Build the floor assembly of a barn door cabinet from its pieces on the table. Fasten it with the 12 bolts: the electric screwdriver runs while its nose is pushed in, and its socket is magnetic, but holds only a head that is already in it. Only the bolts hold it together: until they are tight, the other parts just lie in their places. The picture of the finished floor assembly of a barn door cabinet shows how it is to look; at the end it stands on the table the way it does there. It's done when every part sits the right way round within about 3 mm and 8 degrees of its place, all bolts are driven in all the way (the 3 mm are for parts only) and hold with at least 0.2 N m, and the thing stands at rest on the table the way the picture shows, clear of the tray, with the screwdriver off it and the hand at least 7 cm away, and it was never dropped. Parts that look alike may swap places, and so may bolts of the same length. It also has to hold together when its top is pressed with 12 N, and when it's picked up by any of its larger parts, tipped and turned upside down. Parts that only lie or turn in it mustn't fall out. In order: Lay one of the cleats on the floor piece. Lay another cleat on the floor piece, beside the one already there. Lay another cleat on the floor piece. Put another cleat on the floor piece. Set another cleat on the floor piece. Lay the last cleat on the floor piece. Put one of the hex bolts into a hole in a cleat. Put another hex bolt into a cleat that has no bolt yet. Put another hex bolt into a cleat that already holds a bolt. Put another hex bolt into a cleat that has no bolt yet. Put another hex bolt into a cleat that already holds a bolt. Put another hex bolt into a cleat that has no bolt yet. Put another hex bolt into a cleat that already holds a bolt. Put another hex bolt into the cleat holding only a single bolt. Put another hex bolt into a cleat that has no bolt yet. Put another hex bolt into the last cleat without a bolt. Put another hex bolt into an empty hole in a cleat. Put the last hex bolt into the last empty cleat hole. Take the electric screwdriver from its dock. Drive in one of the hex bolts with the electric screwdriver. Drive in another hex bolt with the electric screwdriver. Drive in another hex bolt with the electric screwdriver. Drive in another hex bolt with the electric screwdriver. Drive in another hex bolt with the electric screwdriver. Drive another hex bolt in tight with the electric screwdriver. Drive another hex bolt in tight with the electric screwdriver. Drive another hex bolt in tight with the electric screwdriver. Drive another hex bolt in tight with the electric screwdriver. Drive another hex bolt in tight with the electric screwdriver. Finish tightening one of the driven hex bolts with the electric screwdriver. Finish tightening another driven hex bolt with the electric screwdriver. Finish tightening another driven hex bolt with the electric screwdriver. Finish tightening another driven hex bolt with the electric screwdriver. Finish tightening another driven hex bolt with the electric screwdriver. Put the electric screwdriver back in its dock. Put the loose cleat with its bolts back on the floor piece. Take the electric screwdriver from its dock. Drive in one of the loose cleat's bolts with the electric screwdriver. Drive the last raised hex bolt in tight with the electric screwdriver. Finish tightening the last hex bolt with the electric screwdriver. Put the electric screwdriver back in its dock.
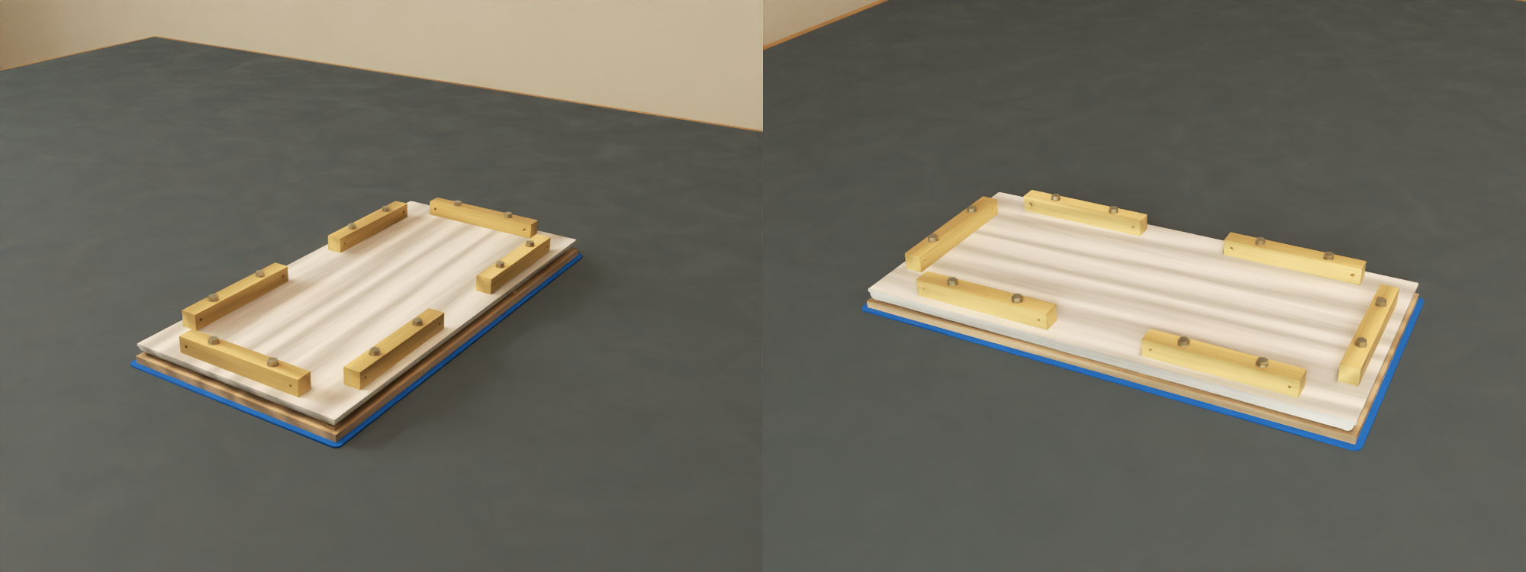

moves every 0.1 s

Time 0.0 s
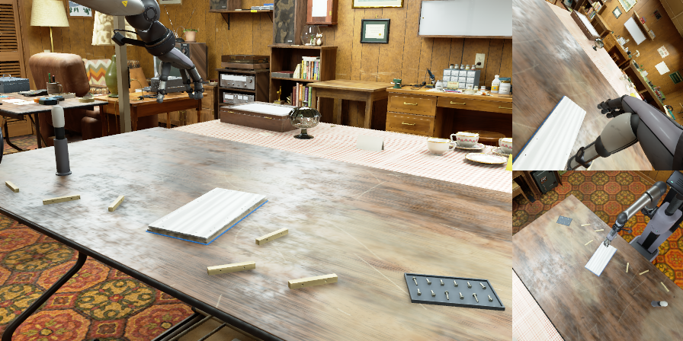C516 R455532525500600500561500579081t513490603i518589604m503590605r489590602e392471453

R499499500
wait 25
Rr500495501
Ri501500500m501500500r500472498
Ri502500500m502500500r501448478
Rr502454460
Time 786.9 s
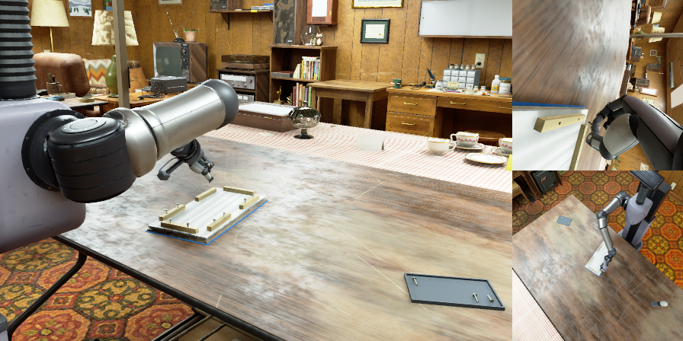C516 R471593563566573516474503597000t515533590i516544591m505537559r492534553e480528473

R502505502503498489500
hold
hold
hold
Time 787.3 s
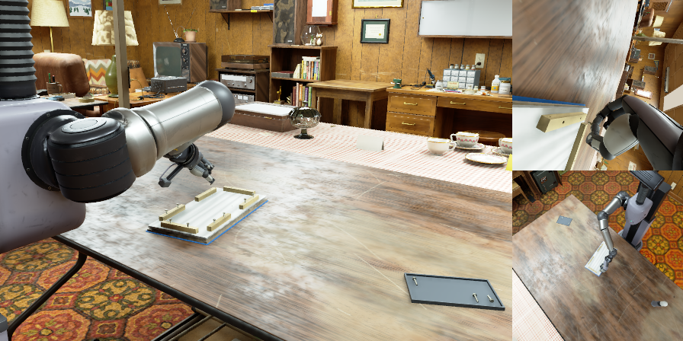C516 R472594564571568518473503596000t515533590i516544591m505537559r492534553e478529474

hold
hold
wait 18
R499500499502500497500
R498502499505500492500
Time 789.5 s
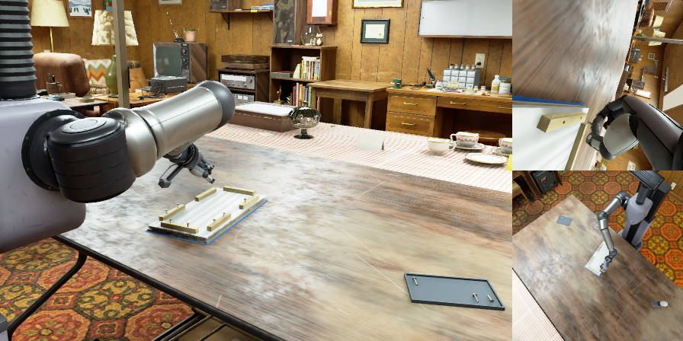C516 R472594564572567519473502596000t515533590i516544591m505537559r492534553e478529474

R497503498507501486500
R496504498509501482500
R496504499509501480500
R496505499509501479500
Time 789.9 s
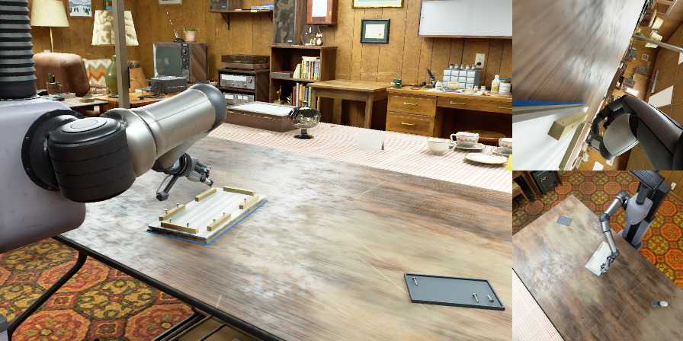C516 R471595564583551523474499597000t515533590i516544591m505537559r492534553e474530476

R497503499507501483500
R497502499505501489500
hold
hold
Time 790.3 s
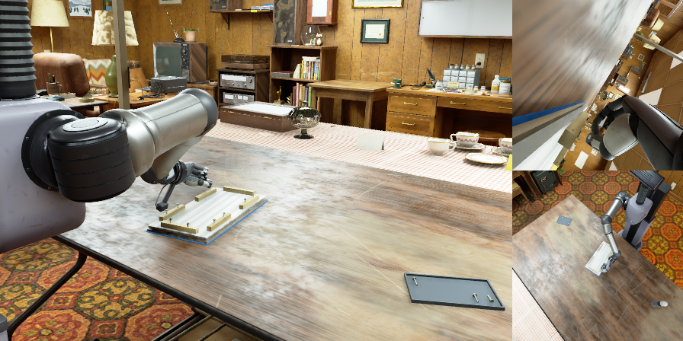C516 R471595564589539524475497597000t515533590i516544591m505537559r492534553e470533478

R499499500500500499500
Re502503499
hold
R500499499
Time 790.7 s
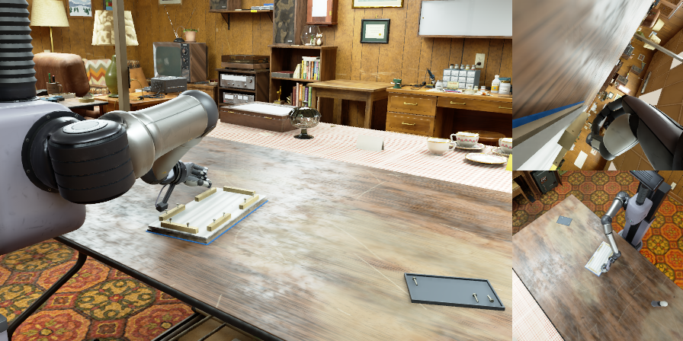C516 R471595564589538524475497597000t515533590i516544591m505537559r492534553e470534478

hold
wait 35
R500500500
R500501500
R500502500
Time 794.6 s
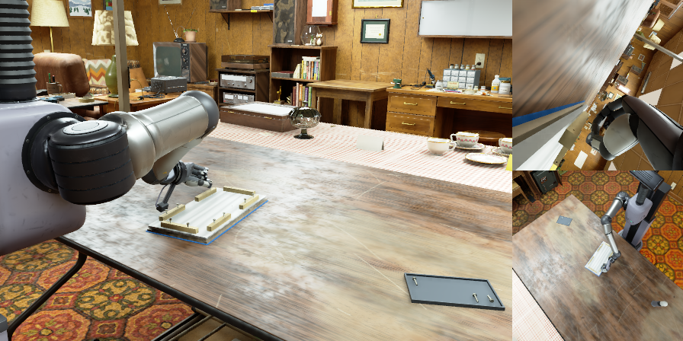C516 R471595564589538524475497597000t515533590i516544591m505537559r492534553e471534478

R499503500
R499503500
R499503500
R499502500
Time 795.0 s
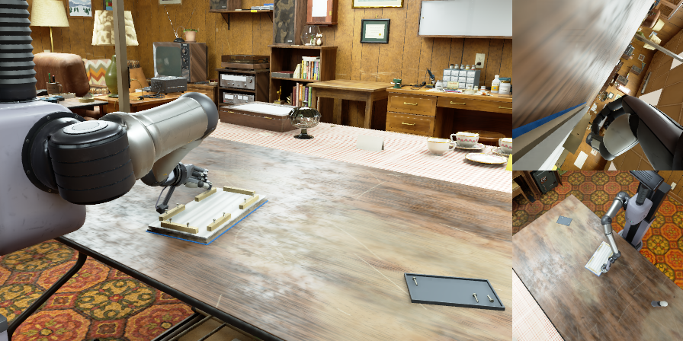C516 R471596564589538524475497597000t514533590i516544591m505537559r492534553e470535478

R499502500
hold
hold
hold
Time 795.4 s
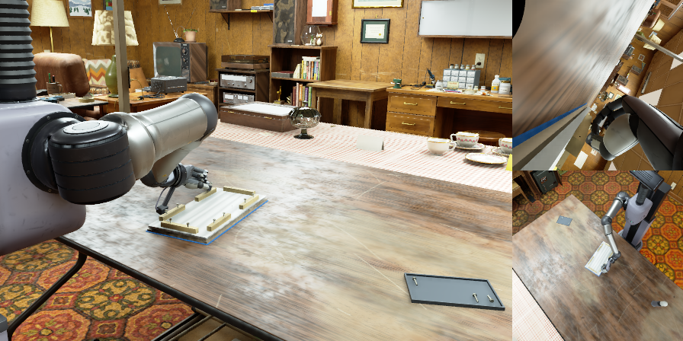C516 R471597564589538524475497597000t514533590i516545591m505537559r492534553e470535479

hold
hold
hold
hold
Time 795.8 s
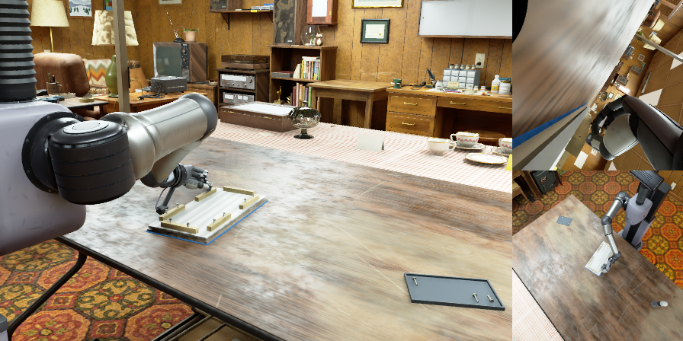C516 R471597564589538524475497597000t515533590i516544591m505537559r492534553e470535479

hold
hold
Rt500499500i499501500
Rt500496501i499504501m500500502r500500502
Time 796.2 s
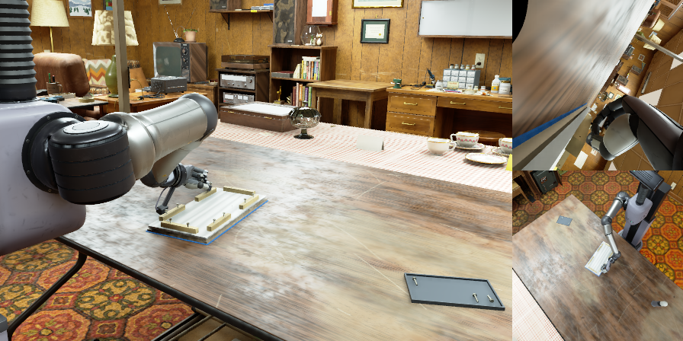C516 R471597564589538524475497597000t515533590i516545591m505537559r492534553e470535479

Rt500495501i499506501r500500503
Rm500500503
hold
Rm500500501
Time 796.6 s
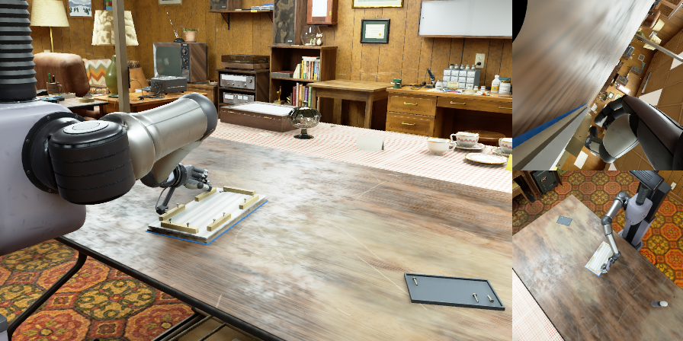C516 R471597564589538524475497597002t514529591i515550592m505537562r492534556e470535479

hold
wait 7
R499499499
R498497499500500502500
R496494499499500504500
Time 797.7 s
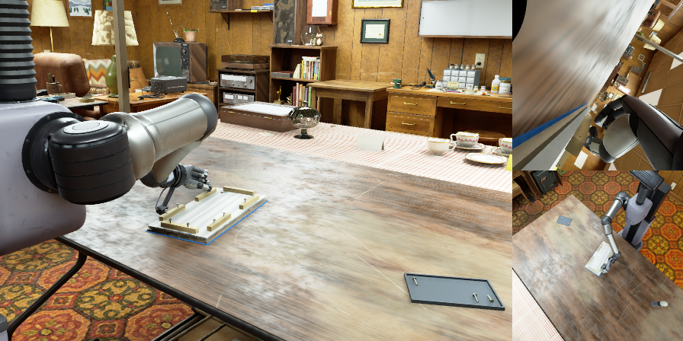C516 R471597564589539524475497597003t514528591i515550592m505537563r492534556e470535479

R495488498499500509500
R495484498498500514500
R496480498497501518500
R497480498495501521500
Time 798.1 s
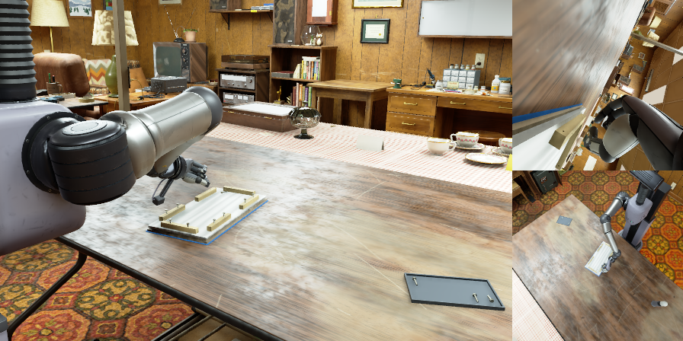C516 R469593563584550523475496597003t514528591i515550592m505537563r492534556e473531477

R498483499494502522500
R499488500493503523500
R500493500493503522500
R500496500493503521500
